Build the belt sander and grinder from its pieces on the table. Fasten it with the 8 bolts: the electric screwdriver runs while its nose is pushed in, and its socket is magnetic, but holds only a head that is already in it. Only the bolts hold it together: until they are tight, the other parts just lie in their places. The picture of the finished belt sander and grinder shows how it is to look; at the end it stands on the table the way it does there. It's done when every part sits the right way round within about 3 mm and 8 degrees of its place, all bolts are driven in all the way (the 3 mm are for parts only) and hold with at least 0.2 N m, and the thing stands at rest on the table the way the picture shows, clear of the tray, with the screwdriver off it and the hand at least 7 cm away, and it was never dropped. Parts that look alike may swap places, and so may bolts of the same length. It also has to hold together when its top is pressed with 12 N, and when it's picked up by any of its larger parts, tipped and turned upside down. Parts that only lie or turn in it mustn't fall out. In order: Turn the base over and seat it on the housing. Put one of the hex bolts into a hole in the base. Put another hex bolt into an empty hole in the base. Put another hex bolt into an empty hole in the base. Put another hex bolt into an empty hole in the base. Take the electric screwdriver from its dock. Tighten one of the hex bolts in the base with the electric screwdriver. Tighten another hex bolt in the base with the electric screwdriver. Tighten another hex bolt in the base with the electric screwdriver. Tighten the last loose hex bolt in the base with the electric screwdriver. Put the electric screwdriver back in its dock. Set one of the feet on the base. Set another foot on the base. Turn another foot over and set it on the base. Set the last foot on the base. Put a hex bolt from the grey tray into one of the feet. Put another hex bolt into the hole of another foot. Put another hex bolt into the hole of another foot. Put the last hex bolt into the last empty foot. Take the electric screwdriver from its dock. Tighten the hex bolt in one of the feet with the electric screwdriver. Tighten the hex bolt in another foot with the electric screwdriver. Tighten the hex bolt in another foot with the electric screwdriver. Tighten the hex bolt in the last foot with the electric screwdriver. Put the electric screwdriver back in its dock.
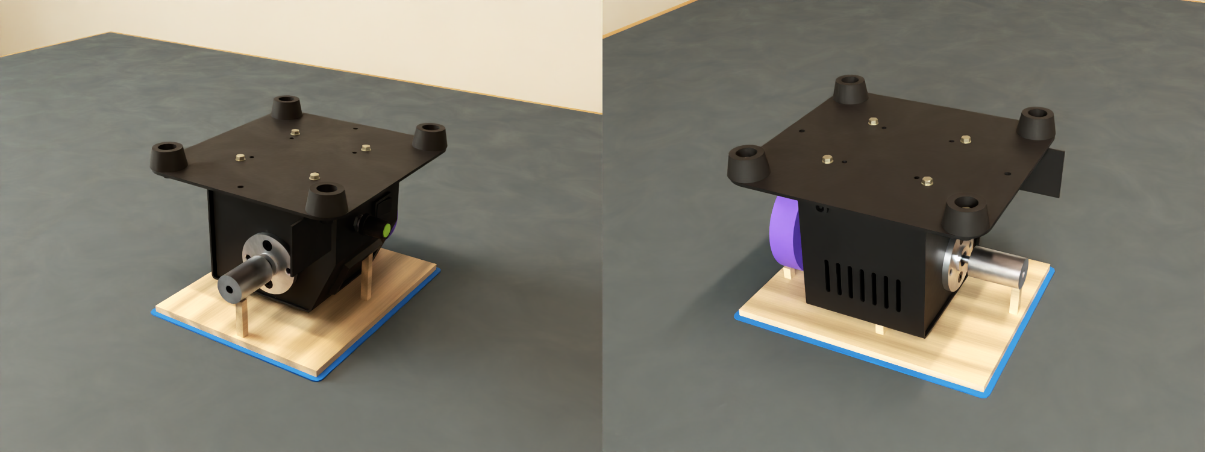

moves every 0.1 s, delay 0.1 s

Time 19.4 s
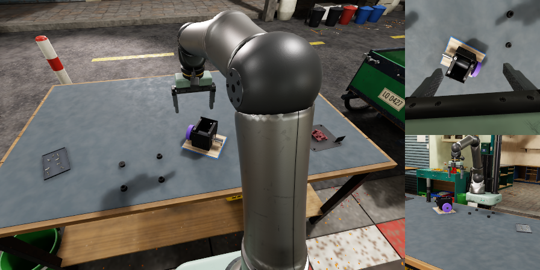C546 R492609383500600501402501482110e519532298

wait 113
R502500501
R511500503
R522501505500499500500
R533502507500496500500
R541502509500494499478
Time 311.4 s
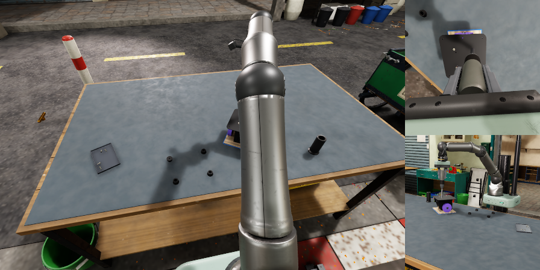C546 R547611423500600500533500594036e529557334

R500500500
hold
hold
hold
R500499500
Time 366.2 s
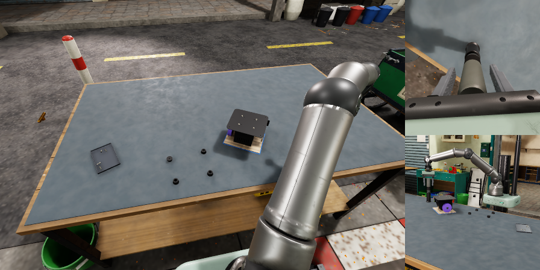C546 R630639392499600499557501582062e567563331

R501470499
R501461500
R494460499500495500500
R484464497500488500500
R472481495500482500500
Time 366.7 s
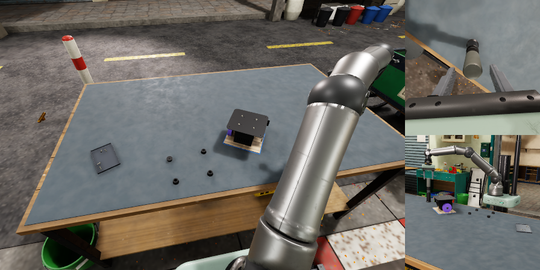C546 R629620392499600500552501585062e565557326

R465503492500477501488
R463512490500475501500
R466512489500475500500
R467511491499474500500
R468511492499474501500
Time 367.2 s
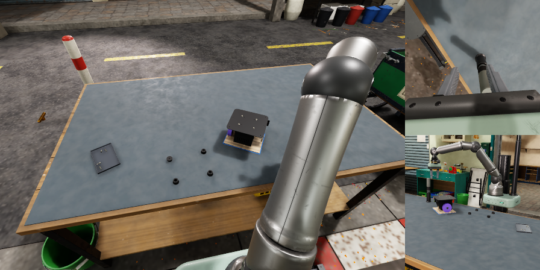C546 R610622387499600499509501600050e553545318

R469511493500475501500
R470511493500475500500
R472511493500474500500
R473511493500474501500
R474510493500475501500
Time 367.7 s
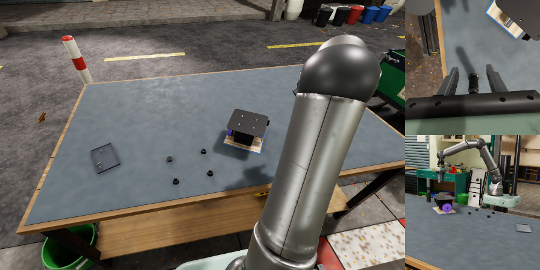C546 R593629383499600499459501591050e548539311

R476509495500475500500
R477508495500475500500
R476508493500475501500
R477508492500474501500
R478508493500475500500
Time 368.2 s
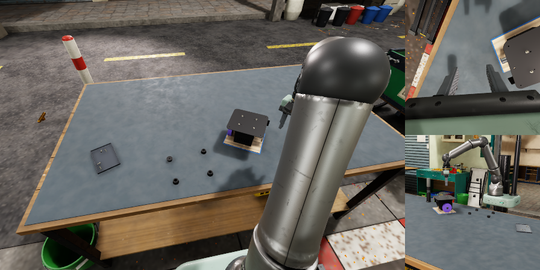C546 R579634379499600499421500561050e545536306

R478508494500475500500
R478509495500474500500
R478510495500474500500
R476511494500475500500
R476510494500475501500
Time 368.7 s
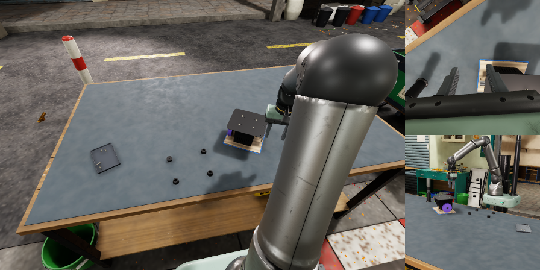C546 R567639376500600499401501515050e542534303

R478509495500475501500
R478509495500474500500
R476508494500474500500
R475508493500475500500
R476508493500475500500
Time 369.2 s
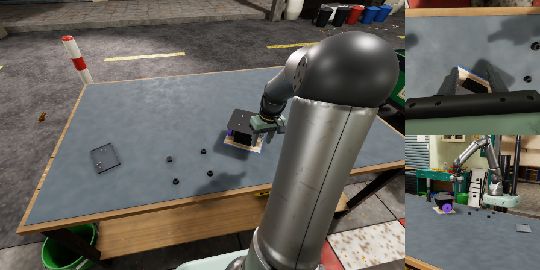C546 R553644372501600499406500465050e540533301

R475508494500475501500
R476508494500475501500
R477509494501474500500
R476509493501474500500
R475509492500475500500
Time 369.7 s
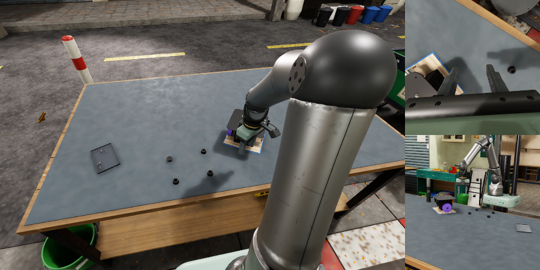C546 R540649369501600500435500424050e538532300

R474509492500475500500
R472511493500475501500
R472512494500475501500
R470513494501474500500
R467514493501474500500
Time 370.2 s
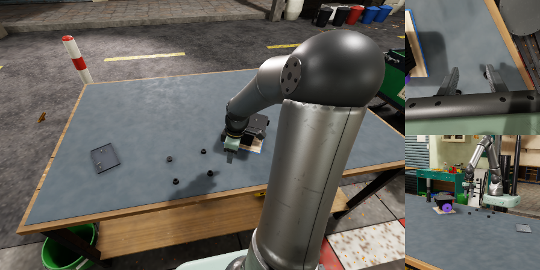C546 R525655365500600501479501402050e536533302

R466516492500476500500
R467519493500478500500
R476518494500485501500
R488516497500493501500
R496510499
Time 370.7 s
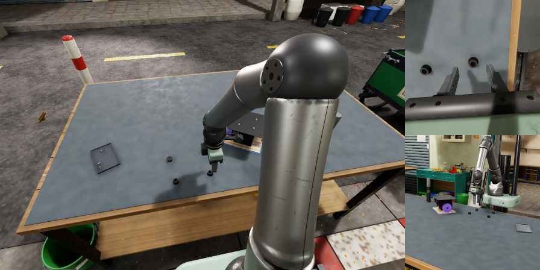C546 R509664361499600501517501401050e532536309

R499504500500499500500
hold
hold
hold
hold
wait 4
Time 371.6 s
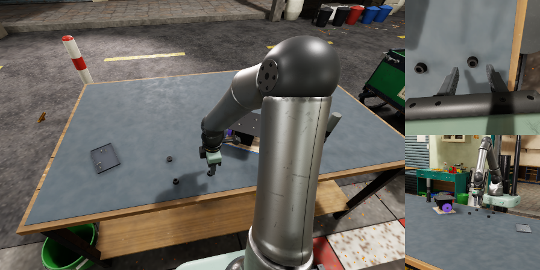C546 R508666361499600501518501402050e532537310

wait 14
R500500500500500500492
R499504500
R499510500
R499515500
R501518499
R501517499
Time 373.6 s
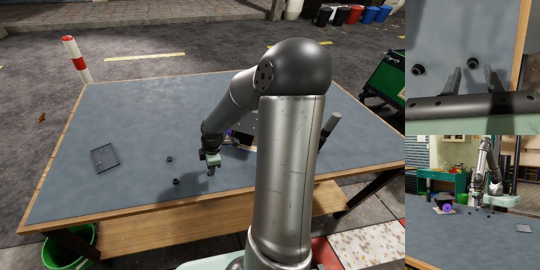C546 R508671361499600501518501402042e531540314

R500513500
R499508500
R500503500
hold
hold
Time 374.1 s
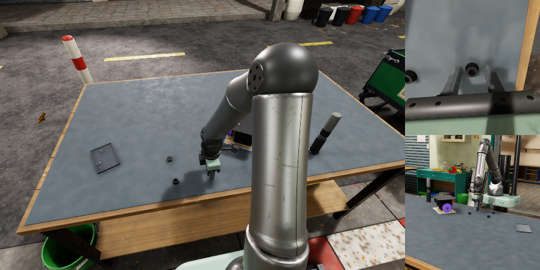C546 R508676361499600501518501402042e530542317

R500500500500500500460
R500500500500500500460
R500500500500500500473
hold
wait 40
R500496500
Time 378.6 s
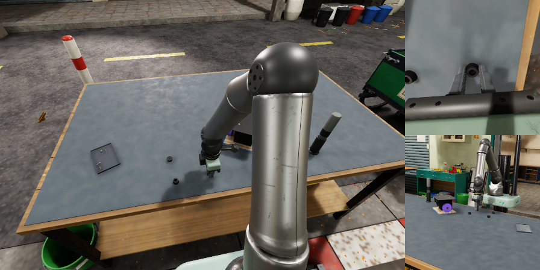C546 R508676361499600501518501402023e530541317

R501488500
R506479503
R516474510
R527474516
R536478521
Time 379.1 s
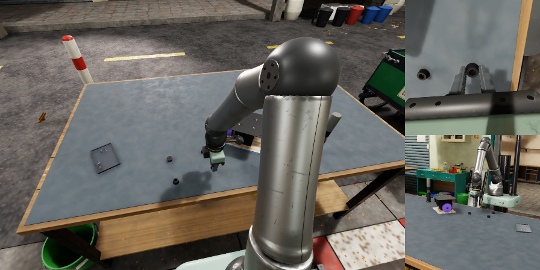C546 R515665365499600501518501402023e536537310

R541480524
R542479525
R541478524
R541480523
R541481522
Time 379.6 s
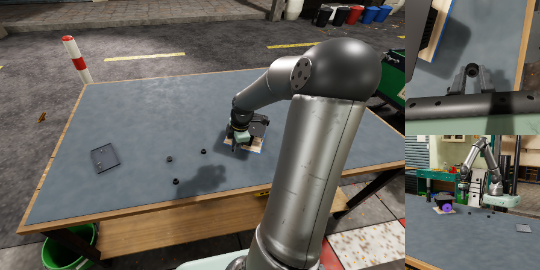C546 R538653378499600501519501402023e546537309

R541480522
R540481521
R538485521
R532492518
R520503512
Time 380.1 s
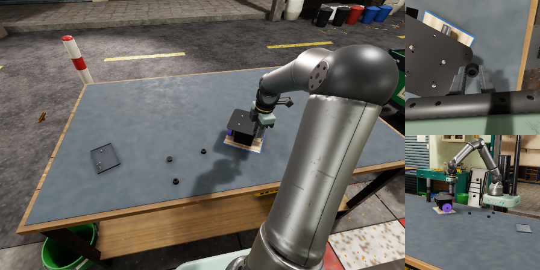C546 R559645390499600501519501402023e554541311

R509509507
R503506503
hold
hold
hold
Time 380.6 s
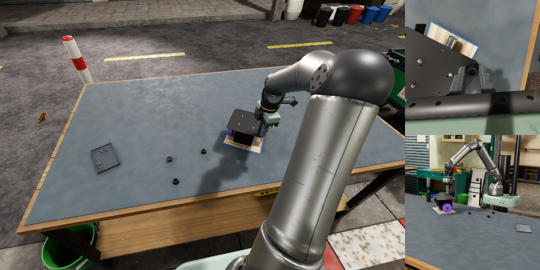C546 R562647391499600501518501402023e555543313

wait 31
R500501500
R500502500
R500503499
R501503499
R501503500
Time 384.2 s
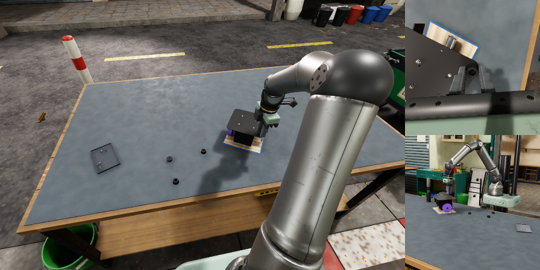C546 R562648391499600501518501402023e555543314

hold
R500502500
R500502500
R500502500
hold
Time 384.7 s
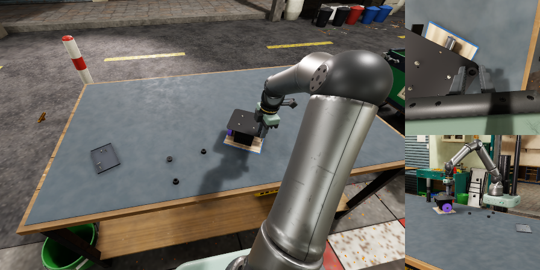C546 R562649391499600501518501402023e555543314

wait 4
R500501500500500500515
hold
R500501500
hold
hold
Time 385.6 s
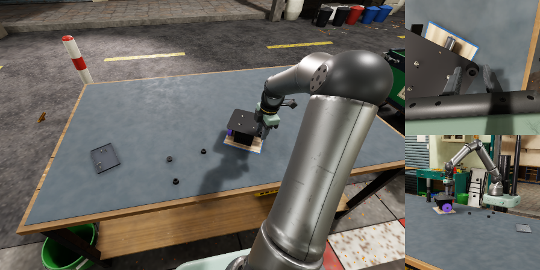C546 R562649391499600501518501402038e556543314

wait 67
R500494500
R500486499
R491482500
R476483501500500500513
R463491501
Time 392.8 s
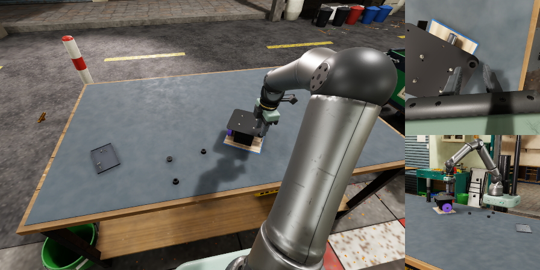C546 R557642391499600502518502402050e553541311

R456500500499501501500
R453505500499503501500
R452506500499505500500
R453505499500507500500
R453505499500510500500
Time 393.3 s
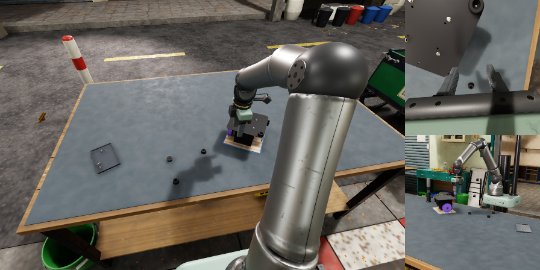C546 R531644391499600500511501401051e543540314

R453506499500513500500
R453510499500515500500
R457517499500517500500
R461526499500518500500
R471533500500516500500
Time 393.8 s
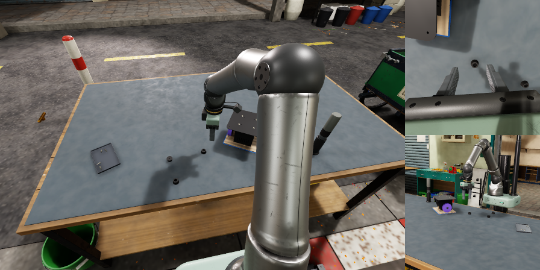C546 R506652390499600500481500402051e531543320

R484535500501514500500
R493530500501510500500
R497521500
R500512500500501500500
hold
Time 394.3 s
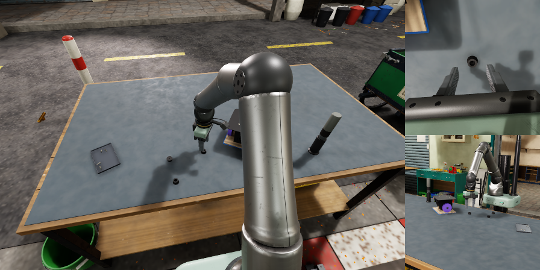C546 R502666390500600501466501406051e526549326

hold
hold
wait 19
R500500500500500500492
R499505501
R499511501
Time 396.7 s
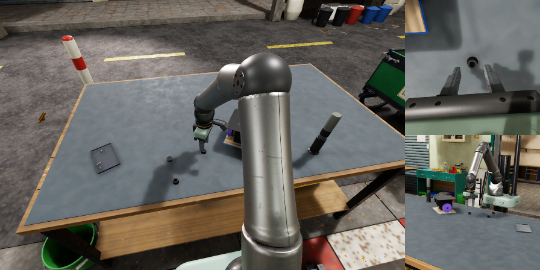C546 R502667391500600501466501406043e526549327

R499516501
R500518500
R500516500
R500512500
R500507500
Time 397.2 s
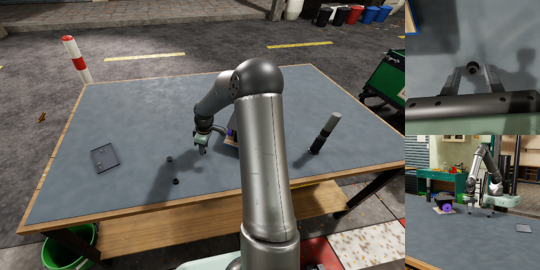C546 R501676391500600501466501406043e525554331

hold
hold
R500500500500500500460
R500501500500500500460
R500500500500500500460
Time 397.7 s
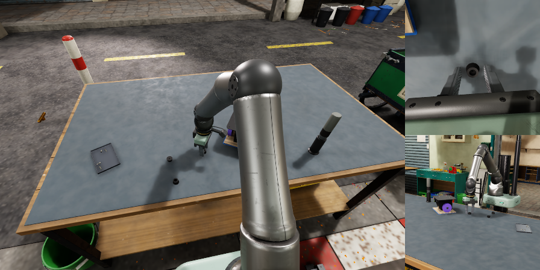C546 R501676391500600501466501406023e525554331

R501500500
hold
R500500500
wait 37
R500497500
R500488500
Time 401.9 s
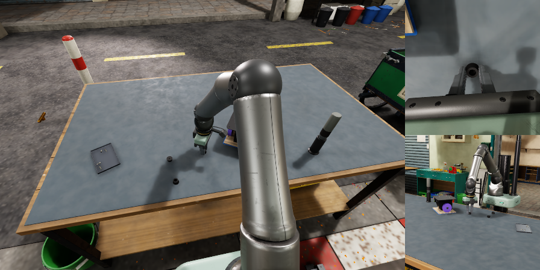C546 R501676391500600501466501406023e525554331

R501478501500502500500
R503467503500506499500
R506461506500510499500
R512458513500513499500
R518462520499516500500
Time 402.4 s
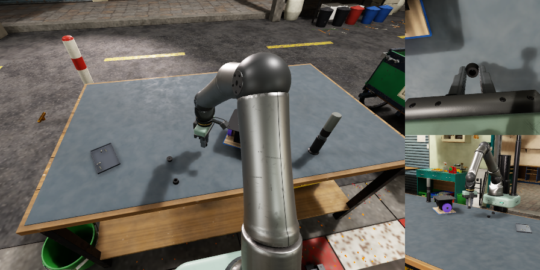C546 R504660393501600501456502410023e527547324

R523469525499520500500
R526477528500523499500
R528484531500524499500
R529489531500525500500
R528491529501525500500
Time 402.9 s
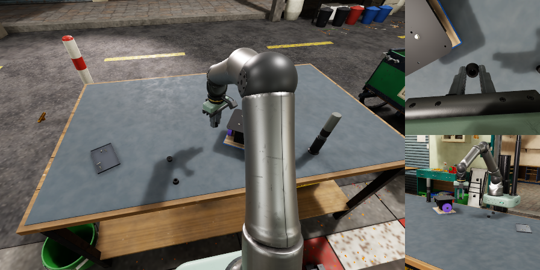C546 R517646408502600500423501436023e529551328

R526490527501525500500
R525489526501525500500
R526489527501525500500
R527491529501524500500
R528498529500523500500
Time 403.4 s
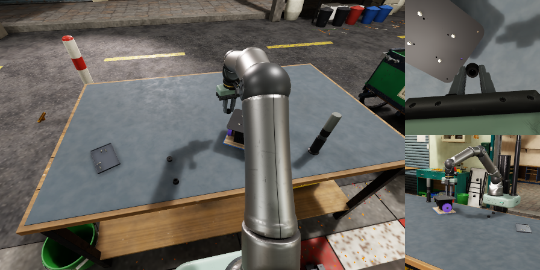C546 R532640424501600500402501480023e532561338

R524510526500521501500
R517518520501515501500
R509519510501507500500
R502513502
R499506500
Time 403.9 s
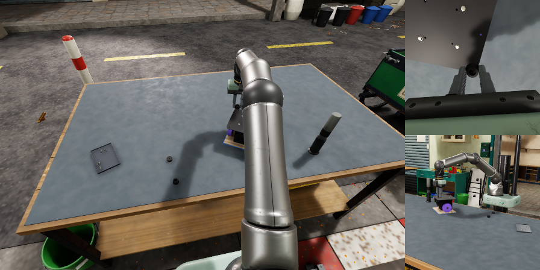C546 R542646434500600500400500508023e535573345

hold
hold
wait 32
R501501500
R502503500
R502503500
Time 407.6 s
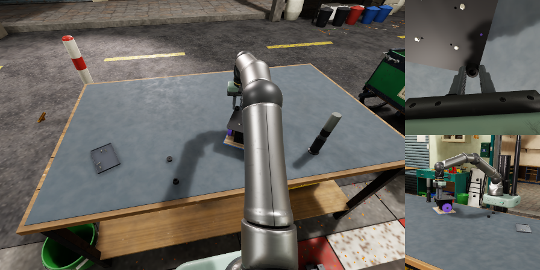C546 R542647434501600500400501508023e535573345

R501503501
hold
R500502500
R500502499
R500502500
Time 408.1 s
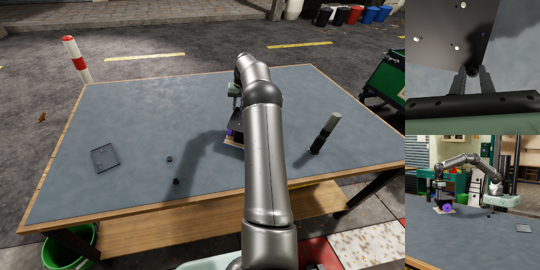C546 R542649434501600500400501508023e536573346

hold
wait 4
R500501500500500500515
hold
hold
hold
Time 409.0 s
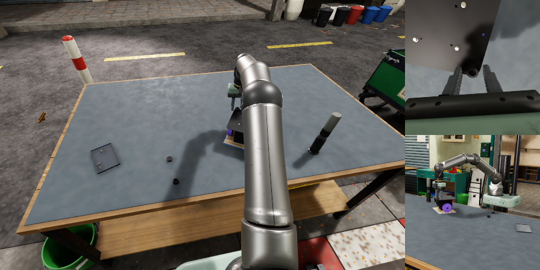C546 R542649434501600500400501508038e536573346

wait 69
R500496500
R500487500
R495482496500504500500
R483484487500512499500
R472490480500519497512
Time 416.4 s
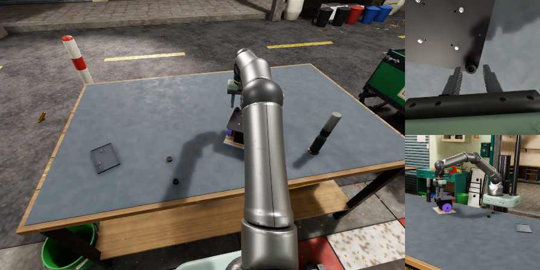C546 R539643431501600500401501516038e533568343

R469499479500523496500
R468507479500525496500
R467510477500525497500
R466510476501525496500
R465510476502525495500
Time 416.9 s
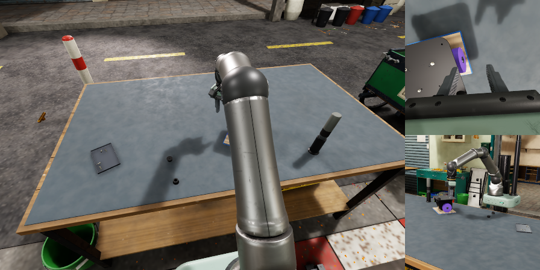C546 R520646419508600499420507560050e518558334

R463509476503525495500
R463509474504524496500
R462509473504521496500
R463510474504518496500
R463510474505514496500
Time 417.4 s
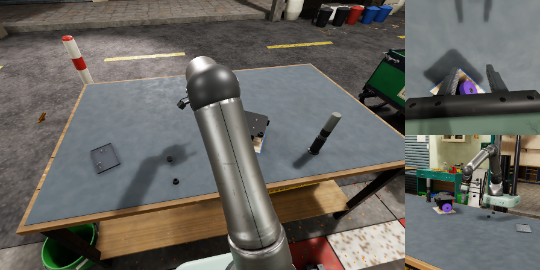C546 R500651405516599501453507588050e502553323

R462509472505510496500
R461508471504507497500
R461510472503504497500
R463511473503500498500
R462511473503497498500
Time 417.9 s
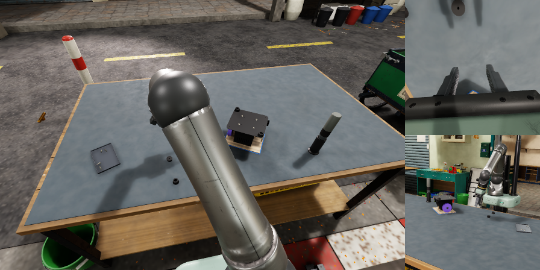C546 R478657389522597507463502593050e488551312

R464511474502496498500
R467513476501496499500
R474514482501496500500
R485515489
R493513495
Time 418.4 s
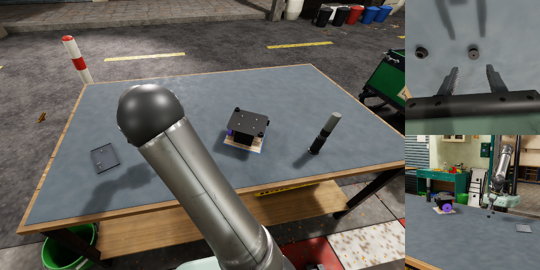C546 R463664378524597511457500590050e480553306

hold
hold
R500500501
hold
R500500500
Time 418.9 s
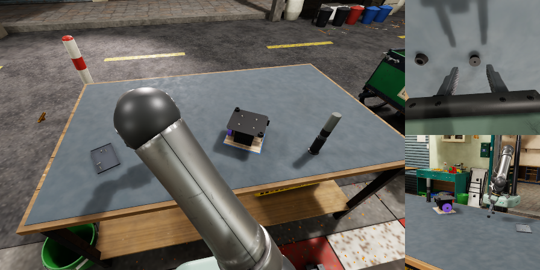C546 R462666378523597511457500590050e479553306

hold
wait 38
R499502500501500497492
R496505501503500493500
R495508502506500488500
R497510502508500482500
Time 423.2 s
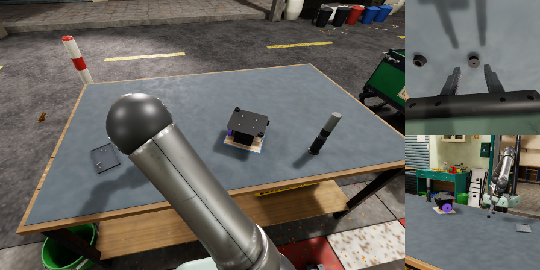C546 R461668378533593515458500591042e472558304

R500510503510500480500
R505510504510500480500
R507510505507500485500
R506511505503500493500
R505508503
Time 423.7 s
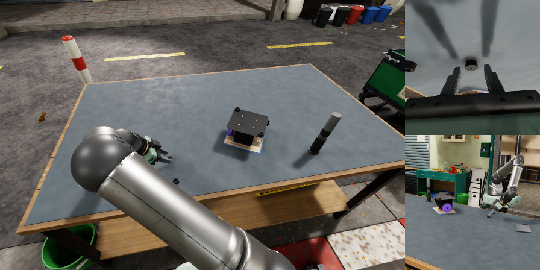C546 R463674380558577527458501591042e457573299

R502504501
R500501500500500500460
R500500500500500500460
R500500500500500500470
hold
